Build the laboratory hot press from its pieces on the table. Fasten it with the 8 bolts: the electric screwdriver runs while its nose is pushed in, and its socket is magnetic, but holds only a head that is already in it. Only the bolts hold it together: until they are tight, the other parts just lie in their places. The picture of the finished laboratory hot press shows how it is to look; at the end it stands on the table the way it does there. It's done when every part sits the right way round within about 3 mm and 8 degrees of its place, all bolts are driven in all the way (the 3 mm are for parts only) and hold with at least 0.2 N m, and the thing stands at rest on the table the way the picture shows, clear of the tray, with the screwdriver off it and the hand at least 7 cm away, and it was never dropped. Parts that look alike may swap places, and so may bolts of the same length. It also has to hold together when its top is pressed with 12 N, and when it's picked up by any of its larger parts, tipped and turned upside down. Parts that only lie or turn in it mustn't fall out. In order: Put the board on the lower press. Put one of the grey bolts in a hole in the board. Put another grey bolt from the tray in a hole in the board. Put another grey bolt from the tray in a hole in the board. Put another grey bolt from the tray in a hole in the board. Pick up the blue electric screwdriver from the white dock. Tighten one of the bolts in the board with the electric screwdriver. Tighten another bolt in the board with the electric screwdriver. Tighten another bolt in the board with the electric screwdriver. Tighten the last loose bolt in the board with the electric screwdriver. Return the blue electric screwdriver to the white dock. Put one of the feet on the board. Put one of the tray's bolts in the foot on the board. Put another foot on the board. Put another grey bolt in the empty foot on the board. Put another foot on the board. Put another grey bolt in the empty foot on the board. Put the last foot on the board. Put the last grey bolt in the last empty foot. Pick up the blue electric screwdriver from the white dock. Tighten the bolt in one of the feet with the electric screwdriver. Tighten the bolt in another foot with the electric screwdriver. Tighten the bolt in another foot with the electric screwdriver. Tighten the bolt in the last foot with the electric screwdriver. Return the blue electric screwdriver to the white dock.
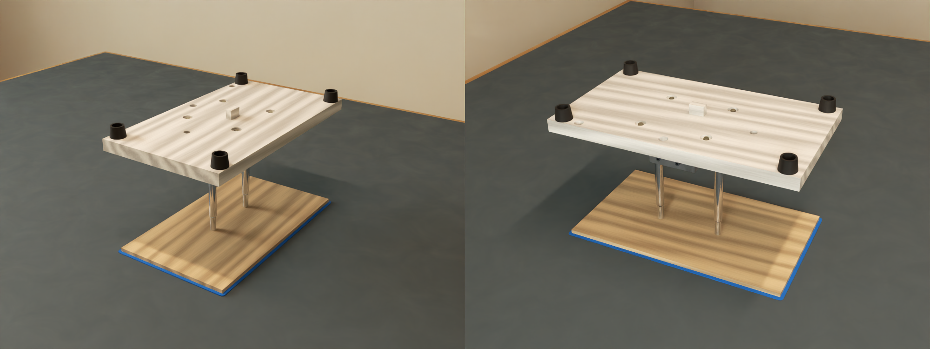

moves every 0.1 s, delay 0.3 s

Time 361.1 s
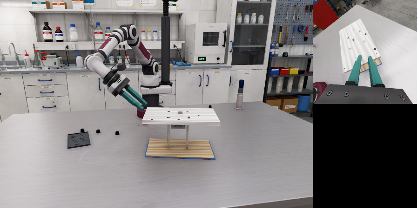C516 R484562458572569494454541421017

R447503508512519515500
R447507508511520515500
R448516507510520515500
R450527507509519515500
R451533507507519514500
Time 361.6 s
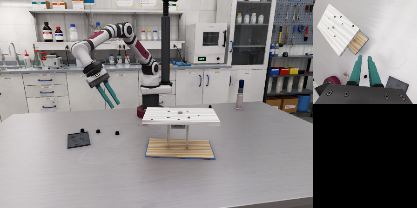C516 R452564463546588492418539457017

R452536507505519513500
R454537507504518513500
R455537508504518513500
R459538507503517512500
R464540506502515511500
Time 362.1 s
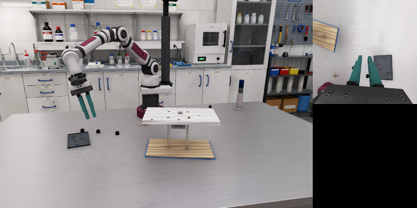C516 R429579467524597492403523490017

R474539504501511508500
R486534502500506505500
R494525501
R498514500
R500506500
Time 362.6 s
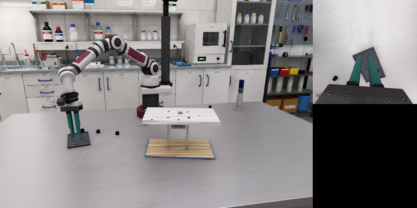C516 R411599470506600493402507517017

hold
hold
hold
hold
hold
hold
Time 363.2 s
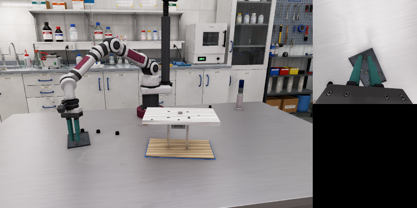C516 R410605470504600493402505517017

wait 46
R500500500500500500494
R500501499
R500504499
R500508500
R500512500
R500511500
R500507500
hold
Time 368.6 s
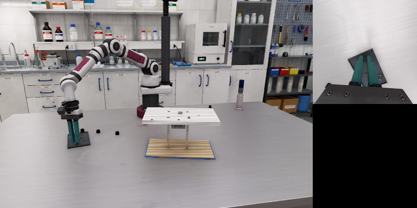C516 R410607470504600493402505517011

hold
R500501500500500500489
hold
hold
hold
hold
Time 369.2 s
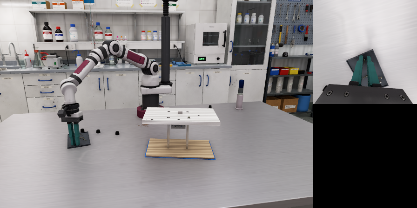C516 R410610470504600492402506517011

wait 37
R501500500
R501496501
R501485500
R502472499500499499500
R509461498501495496500
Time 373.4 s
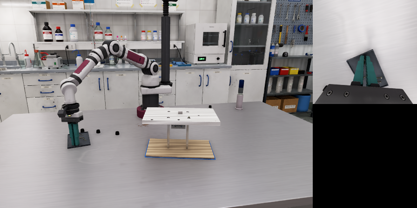C516 R410609470504600493402505517006

R518455497501491492500
R528454495500487488500
R536456494499483486500
R540458493498481484500
R540460493496481483500
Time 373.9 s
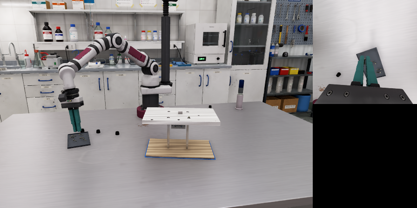C516 R415591469512599493401512508006

R542460493494481482500
R543460493493481481500
R546466492491481480500
R549474491488480479500
R551483491485480478500
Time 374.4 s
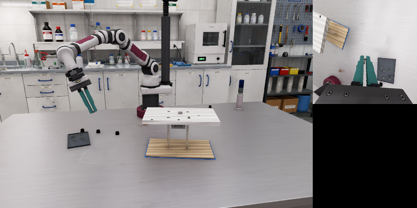C516 R437568465541591495412538473006

R552493491483482478500
R551498491481484478500
R552499491479485478500
R552500491478488479500
R552501491476490479500
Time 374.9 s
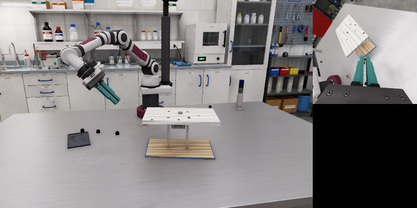C516 R464558460573568494446552434006

R552500491475493480500
R551499491474495480500
R548500491474497482500
R544500492476500484500
R534504494482501488500
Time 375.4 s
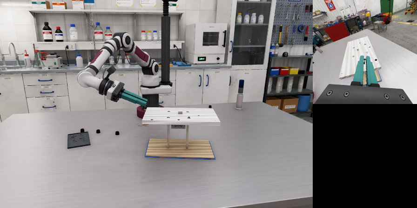C516 R492558455594533488478530407006

R522508496488501492500
R511513498493501496500
R504516499
R501512500
hold
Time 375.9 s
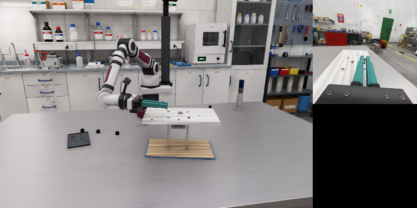C516 R510560452598506483483501402006

R500501500
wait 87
R500502500
hold
R500502500
R500503499
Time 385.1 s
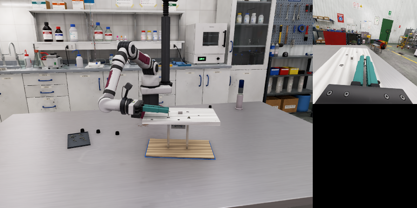C516 R511564451598505482482500402006

R500503499
R500503500
hold
R500501500
R500501500
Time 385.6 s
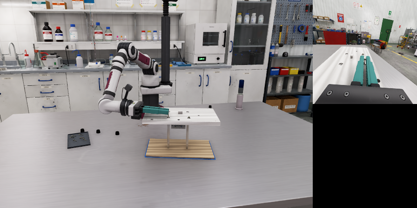C516 R511565451598505482482500402006

R500502500
R500502500
hold
R500501500
R500502500
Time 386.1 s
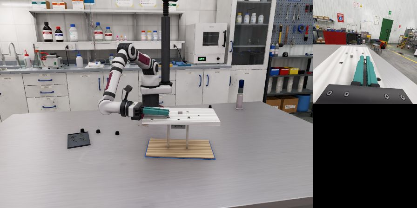C516 R511566451598505482482500402006

hold
R500500500
hold
hold
hold
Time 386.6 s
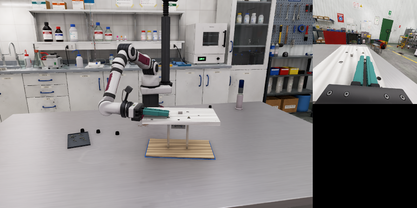C516 R511567451598505482482500402006

hold
hold
hold
hold
hold
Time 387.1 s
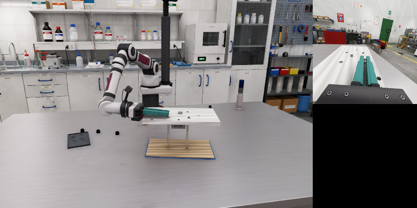C516 R511567451598505482482500402006

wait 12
R500502500
R500503500
R500503500
hold
hold
hold
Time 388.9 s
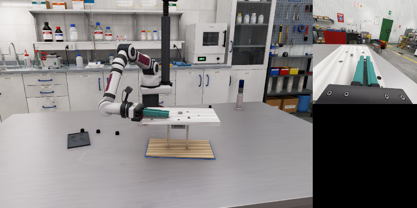C516 R511568451598505482482500402006

hold
hold
hold
hold
R500500500500500499515
R500500500500500499509
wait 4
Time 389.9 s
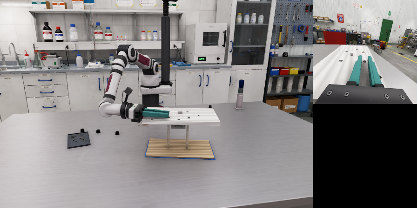C516 R511568451598505482482500402020

hold
hold
hold
hold
hold
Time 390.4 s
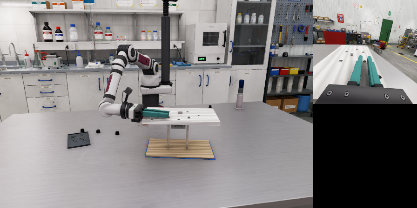C516 R511568451598505482482500402015

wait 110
R500495500
R500486500
R498484501499500502500
R494488502496499504500
R486493505490498507500
R477497508483496512500
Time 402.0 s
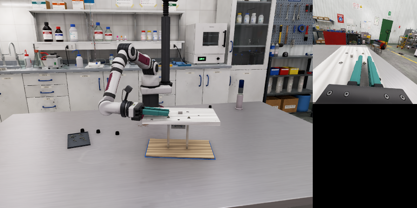C516 R511565451598505482482500402015

R469499510478494516500
R465501511476492519500
R463501512475490520505
R463500513475488520500
R462500513475487520500
